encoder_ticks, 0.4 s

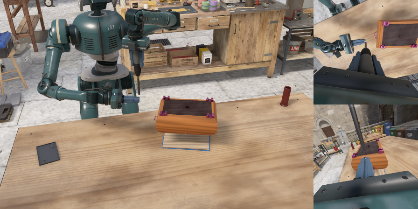R joints 48 16 -61 83 -65 29 -65, 508 138 234, 17 98 -9, 98 -17 -2, 2. L joints 114 27 -90 73 108 -106 16, 514 149 422, 0 0 -100, 54 84 0, 32. Torso joints 410. Base. Camera 1783 12 994, -84 15 -53, 19 98 -3
2595,2230,1357,2990,1306,2380,1308,2,3341,2357,1028,2883,3272,839,2235,32,410,0,0,2048

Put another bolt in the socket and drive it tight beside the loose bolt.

2594,2226,1358,2991,1302,2376,1299,0,3342,2356,1029,2881,3273,837,2235,0,410,0,0,2048
